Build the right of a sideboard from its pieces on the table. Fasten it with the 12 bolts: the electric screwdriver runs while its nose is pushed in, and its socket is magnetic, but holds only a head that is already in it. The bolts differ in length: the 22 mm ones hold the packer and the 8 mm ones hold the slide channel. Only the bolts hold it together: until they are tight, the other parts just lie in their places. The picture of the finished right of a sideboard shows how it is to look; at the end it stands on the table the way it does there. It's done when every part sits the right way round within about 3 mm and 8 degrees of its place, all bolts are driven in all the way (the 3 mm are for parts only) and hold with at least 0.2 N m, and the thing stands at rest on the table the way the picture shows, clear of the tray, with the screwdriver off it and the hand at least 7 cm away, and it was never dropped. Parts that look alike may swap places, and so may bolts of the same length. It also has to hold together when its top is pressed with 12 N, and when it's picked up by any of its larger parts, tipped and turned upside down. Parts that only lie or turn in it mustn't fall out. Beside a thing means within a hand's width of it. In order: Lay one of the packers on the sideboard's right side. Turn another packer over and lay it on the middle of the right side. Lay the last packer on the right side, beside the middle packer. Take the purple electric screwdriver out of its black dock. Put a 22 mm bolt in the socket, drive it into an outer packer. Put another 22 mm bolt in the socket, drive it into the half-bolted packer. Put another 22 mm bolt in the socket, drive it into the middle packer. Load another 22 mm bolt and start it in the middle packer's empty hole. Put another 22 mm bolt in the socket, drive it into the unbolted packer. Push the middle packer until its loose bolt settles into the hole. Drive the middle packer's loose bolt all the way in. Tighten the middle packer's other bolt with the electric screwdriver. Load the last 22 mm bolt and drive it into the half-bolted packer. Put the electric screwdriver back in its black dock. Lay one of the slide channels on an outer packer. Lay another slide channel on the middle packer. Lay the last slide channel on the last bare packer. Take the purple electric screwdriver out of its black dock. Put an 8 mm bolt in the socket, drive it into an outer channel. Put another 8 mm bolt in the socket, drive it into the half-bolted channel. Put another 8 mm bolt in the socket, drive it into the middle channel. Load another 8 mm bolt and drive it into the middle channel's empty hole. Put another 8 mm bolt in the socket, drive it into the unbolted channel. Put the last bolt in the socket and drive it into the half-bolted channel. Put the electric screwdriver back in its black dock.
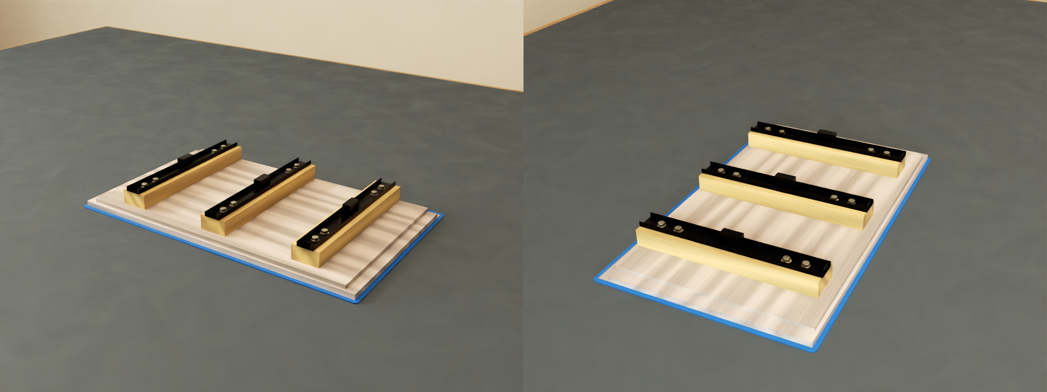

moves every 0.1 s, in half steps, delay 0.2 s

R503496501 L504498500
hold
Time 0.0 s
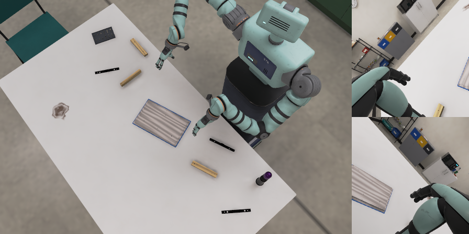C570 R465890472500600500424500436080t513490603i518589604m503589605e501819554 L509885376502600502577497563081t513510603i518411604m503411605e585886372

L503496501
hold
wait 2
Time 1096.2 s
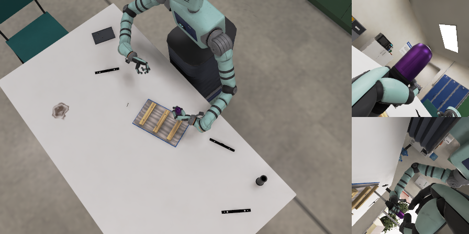C570 R426937480513513402599500513002t515529590i515551591m505536562e401929592 L473931423453487588587513548000t531447587i517472562m505473561e557948458

L501492502
L501490502
L502484503
L502470503
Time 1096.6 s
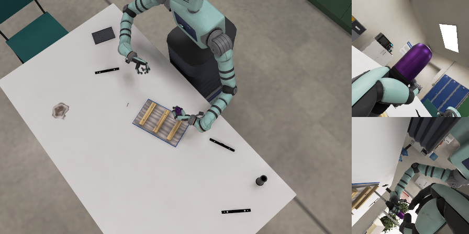C570 R426937480513513402599500513002t515529590i515551591m505536562e401929592 L473930423453487587587513548000t531447587i516472562m505473561e557948458

L500456504
L499454503
L501464502i501490481
L501478502
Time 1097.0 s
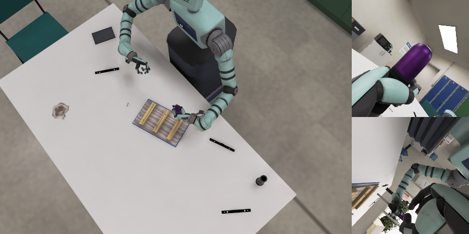C570 R426937480513513402599500513002t515529590i515551591m505536562e401929592 L473924423454487587587513548000t531447587i516472562m505473561e558947457

hold
hold
hold
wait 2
B500503500
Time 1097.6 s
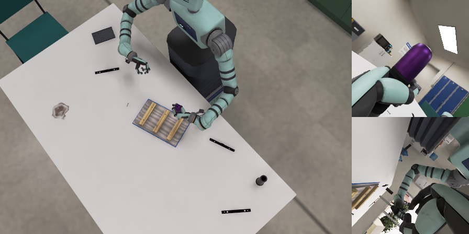C570 R426937480513513402599500513002t515529590i515551591m505536562e401929592 L473920423453486587587513548000t531447587i516472562m505473561e559946456

B500513500
B500527500
L508498493 B501540500
B501549499
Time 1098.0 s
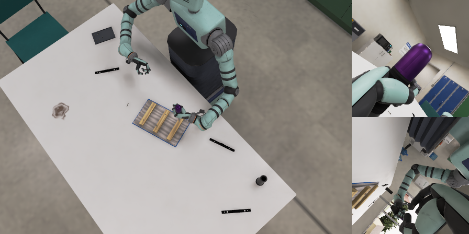C570 R429937477513512402599500513002t515529590i515551591m505536562e405929587 L476920420453487588587513548000t531447587i516472562m505473561e562946451

B500555499
Li501490480 B500556500
B501553500
B501545500
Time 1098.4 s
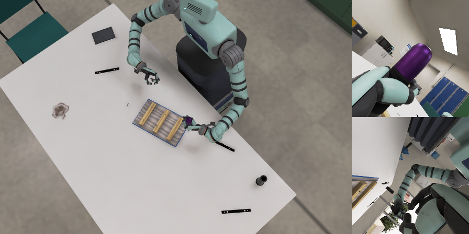C570 R445937457513513402599500513002t515529590i515551591m505536562e420929569 L492920400454486588587513548000t531447587i516472562m505473561e577946433

B500534500
B500520500
hold
hold
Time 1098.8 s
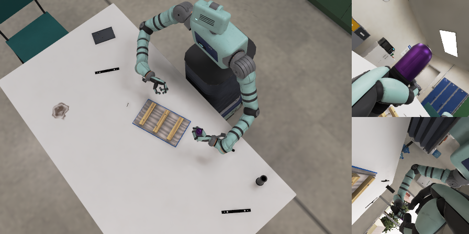C570 R455937445513514402599500513002t515529590i515551591m505536562e430929558 L502921388454486588587513548000t531447587i516472562m505473561e587946421

hold
hold
hold
hold
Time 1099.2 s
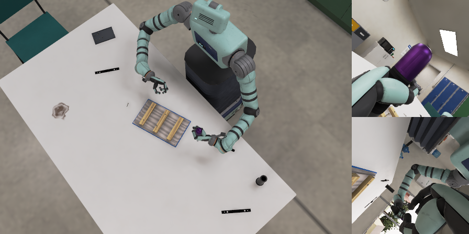C570 R454937446513513402599500513002t515529590i515551591m505536562e430929557 L501920389454487588587513548000t531447587i516472562m505473561e587946421

hold
hold
Li502490480
hold
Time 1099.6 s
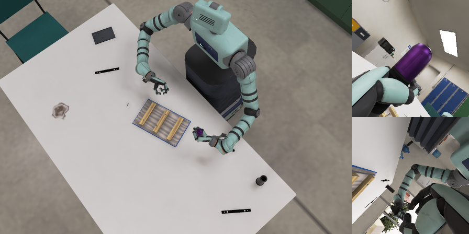C570 R455937445513513402599500513002t515529590i515551591m505536562e430929557 L502920389454486588587513548000t531447587i516472562m505473561e587946421

hold
hold
hold
R501498502500502500500
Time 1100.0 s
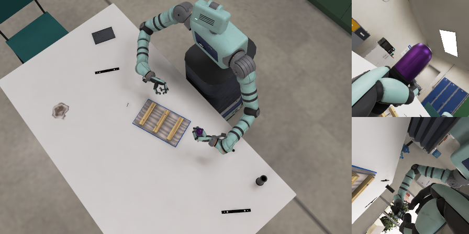C570 R455937445513513402599500513002t515529590i515551591m505536562e430929557 L501920389454486588587513548000t531447587i516472562m505473561e587946421

R501500493505508493500
R500504484510518485500 Lm500489486
R500510475515530478500i500499500
R500514468520538470500i499500500
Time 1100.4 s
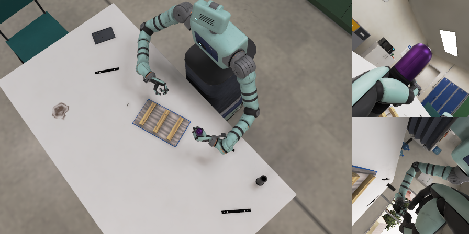C570 R454938444509515402600496508002t515529590i515551591m505536562e430930557 L501920389454486588587513548000t531447587i516472562m505473561e587946421

R500516463522542467500i500499500
R501516461522542467500
R505512460521538468500t500502499i500498499
R505508465519538469500t500500501i500499500e427368420
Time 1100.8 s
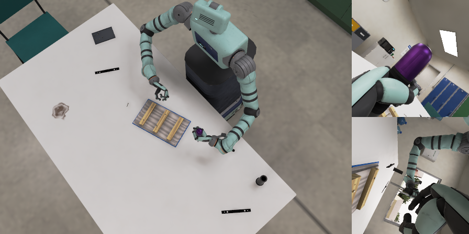C570 R454943435483534407592472473002t515529590i515550591m505536562e429929552 L502920389454486588587513548000t531447587i516472562m505473561e587946421

R497512467521540468500t500501500i500498500
R489518465523542468500t501503499i501496499m500500498e482422416
R494516462523542468500t500500501i500500501m500500501
R496516461525542467500t500500501i500501501m500500501
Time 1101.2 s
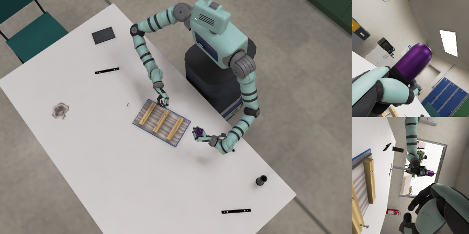C570 R453947426469553421570457443000t515530590i515548591m506536562e419906535 L501920389454486588587513548000t531447587i516472562m505473561e587946421

R498516460525542467500
R498512460523542468500
R497512458522542467500
R496512456522542467500
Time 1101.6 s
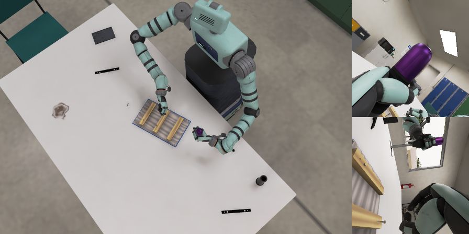C570 R452952417463575445536457417000t515530591i515549592m506536562e422903520 L502920389454486588587513548000t531447587i516472562m505473561e587945421

R496512456522542467500e533488433 Li501490480
R496512456522540467500i500499500
R496514456522540467500
R497514458522542467500
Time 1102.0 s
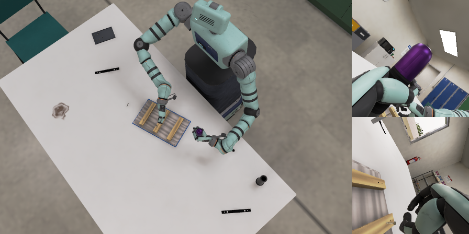C570 R451957408471591471498469405000t515530591i515549592m506536562e430901506 L502920389454486588587513548000t531447587i516472562m505473561e587946421

R495514459522542467500t500501500
R493514460521542468500
R495512466516534472500 Lm499490486
R496508477511524480500
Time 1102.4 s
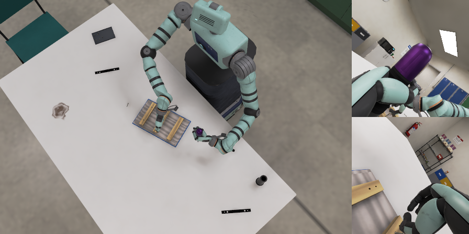C570 R450962399490599494462491408000t515531591i516548592m506536562e442901493 L502920389454486588587513548000t531447587i516472562m505473561e587946421

R499502489505514488500
hold
hold
Lm500490486
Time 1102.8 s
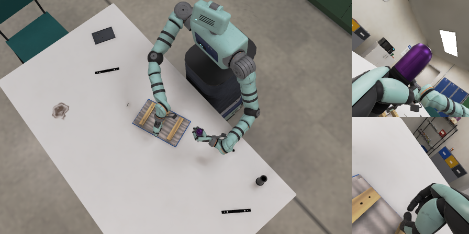C570 R449963395500600501451501413000t515531591i516548592m506536562e448901488 L502920389454486588587513548000t531447587i516472562m504473561e587946421

hold
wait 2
R501496502500502500500
hold
R500496504500500500500
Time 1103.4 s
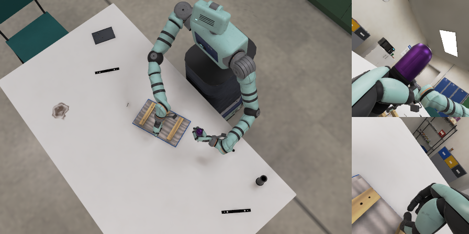C570 R449963395500600500451500413000t515531591i516548592m506536562e449901488 L502920389454486588587513548000t531447587i516472562m504473561e587946421

hold
Lm501490486
hold
hold
hold
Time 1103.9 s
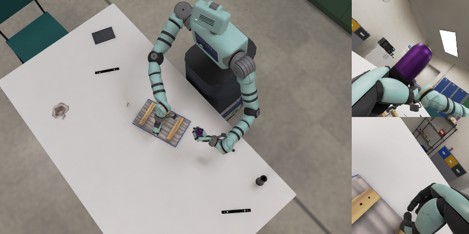C570 R449963395500600501450501413000t515531591i516548592m506536562e449901488 L502920389454486588587513548000t531447587i516472562m505473561e587946421

hold
hold
hold
Lm500490486
hold
hold
Lm499490485
hold
hold
Li502490481
hold
hold
hold
hold
hold
Lm500490486
hold
hold
hold
hold
hold
hold
hold
hold
hold
Lm501490486
Li501490480
hold
hold
hold
hold
Lm499490486
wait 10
Li502490480
hold
hold
Lm500490485
hold
hold
hold
hold
hold
hold
hold
hold
Lm501490486
hold
hold
hold
hold
Lm500490486
hold
Li501490480m499490486
hold
hold
hold
hold
hold
hold
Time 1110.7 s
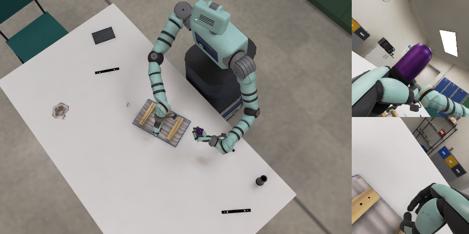C570 R449963395500600501450501413000t515531591i516548592m506536562e449901488 L502920389454486588587513548000t531447587i516472562m504473561e587946421

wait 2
R500500504500502500500
R498516508500514500500
R495532512498524501500
R495536512498522501500
R499532510500516500500
R500522509500510500500
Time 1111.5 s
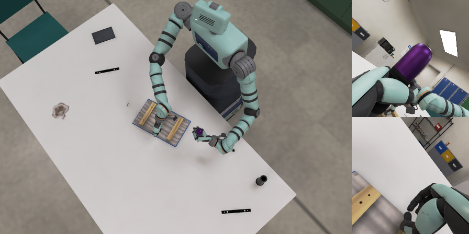C570 R449969396500600500441500420000t515531591i516548592m506536562e452905487 L502920389454486588587513548000t531447587i516472562m504473561e587946421

R501514506
R500506504
hold
hold
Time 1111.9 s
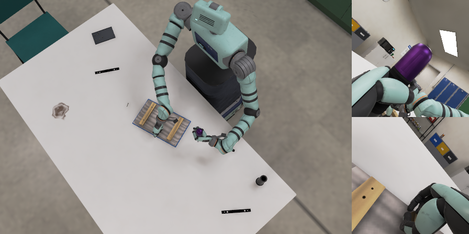C570 R448974397500600501436500423000t515531591i516548592m506536562e455907487 L502920389454486588587513548000t531447587i516472562m504473561e587946421

hold
hold
hold
hold
Lm500490486
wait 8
R501496506
R500496509
R499496510
R498496508 Lm501490486
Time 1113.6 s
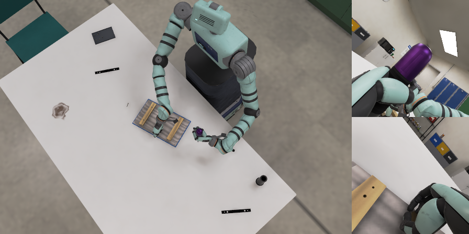C570 R448974397500600501436500423000t515531591i516548592m506536562e454907487 L502920389454486588587513548000t531447587i516472562m505473561e587946421

R497496506
R497496506
R497496506
R497496506
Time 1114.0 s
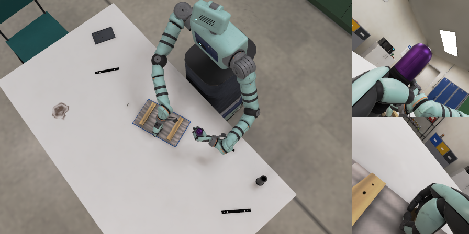C570 R448974398500600501436500423000t515531591i516548592m506536562e453907487 L502920389454486588587513548000t531447587i516472562m505473561e587946421

R497496506
Lm500490485
hold
R500496504 Lm499490486
